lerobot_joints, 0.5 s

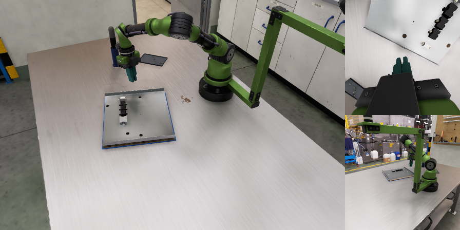R joints -22 52 -73 104 29 90 154, 361 -168 81, -4 12 -99, 94 35 1, 6. Camera 634 802 752, -33 -66 -67, -90 44 0
{"j1.pos": -22.3, "j2.pos": 52.4, "j3.pos": -72.8, "j4.pos": 104.1, "j5.pos": 29.1, "j6.pos": 89.7, "j7.pos": 154.1, "grip.pos": 6}

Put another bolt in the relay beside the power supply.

{"j1.pos": -49.3, "j2.pos": 50.3, "j3.pos": -76.5, "j4.pos": 115.8, "j5.pos": 43.0, "j6.pos": 64.2, "j7.pos": 145.6, "grip.pos": 5}
